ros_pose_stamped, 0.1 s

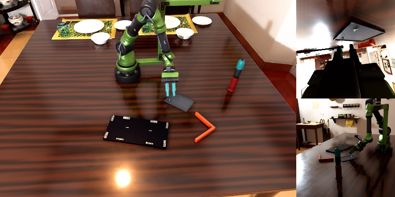R 260 242 48, 76 -3 -65, 3 100 0, 25. Camera 1111 41 865, -71 6 -70, 9 100 0
pose: {position: {x: 0.2601, y: 0.2422, z: 0.0479}, orientation: {x: 0.013, y: 0.908, z: -0.008, w: 0.419}}
gripper: {position: 0.0249}

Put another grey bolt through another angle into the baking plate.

pose: {position: {x: 0.2588, y: 0.2415, z: 0.0508}, orientation: {x: 0.101, y: 0.853, z: -0.066, w: 0.508}}
